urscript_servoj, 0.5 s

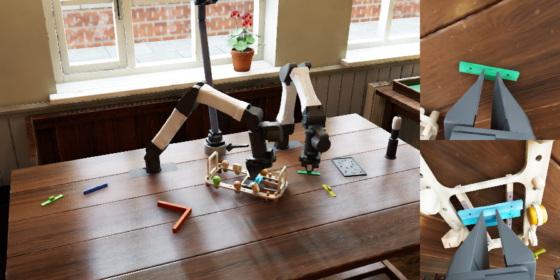R joints 50 35 74 59 91 6, 335 29 51, 15 14 -98, -70 72 0, 17. L joints 7 9 117 54 90 -27, 316 291 24, 0 0 -100, 55 84 0, 17. Camera 1708 -642 952, -84 30 -44, 34 94 -1
servoj([0.8737, 0.6045, 1.2964, 1.0344, 1.5964, 0.0997]) # right
rq_move(197) # right
servoj([0.1150, 0.1610, 2.0461, 0.9343, 1.5732, -0.4662]) # left
rq_move(197) # left

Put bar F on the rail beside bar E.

rq_move(146) # right
servoj([0.1150, 0.1544, 2.0305, 0.9583, 1.5728, -0.4760]) # left
rq_move(203) # left
